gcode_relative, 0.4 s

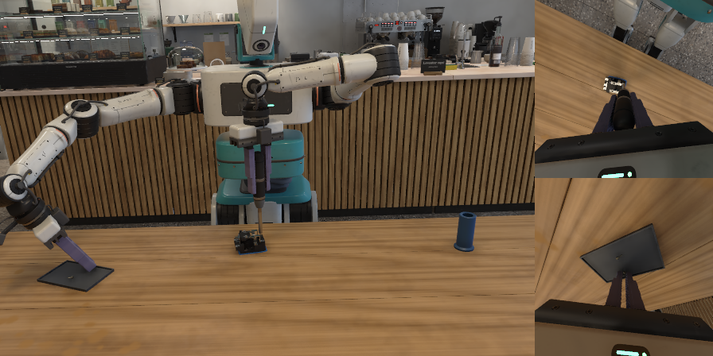R 473 -412 19, -29 41 -87, -81 -59 -1, 9. L 357 9 167, 0 0 -100, -56 83 0, 31. Base. Camera 1406 72 552, -94 -4 -33, -3 100 -4

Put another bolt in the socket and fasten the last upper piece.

T1 G91 G1 X0.0 Y0.4 Z0.2 A0.2 B0.0 C0.0 S6.4
T2 G91 G1 X0.0 Y0.0 Z0.0 A0.0 B0.0 C0.5 S20.7
